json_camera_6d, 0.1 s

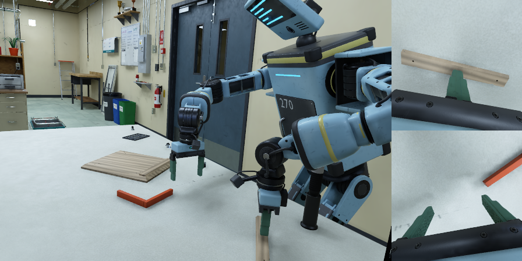R -32 158 1024, -5 98 21, -85 7 -52, 100. L 178 257 737, -5 98 20, 18 -19 97, 0. Base. Camera 419, 6 -98 -20
{"right": {"position": [-0.032, 0.158, 1.024], "rotation": [0.523, 0.201, -0.829, -0.851, 0.066, -0.521], "gripper": 0.100}, "left": {"position": [0.178, 0.257, 0.737], "rotation": [-0.983, -0.086, 0.162, 0.176, -0.192, 0.966], "gripper": 0.000}, "base": [0.000, 0.000, 0.000]}

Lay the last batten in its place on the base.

{"right": {"position": [-0.032, 0.158, 1.024], "rotation": [0.523, 0.201, -0.828, -0.851, 0.066, -0.521], "gripper": 0.100}, "left": {"position": [0.176, 0.265, 0.739], "rotation": [-0.983, -0.087, 0.162, 0.176, -0.192, 0.965], "gripper": 0.000}, "base": [0.000, 0.000, 0.000]}
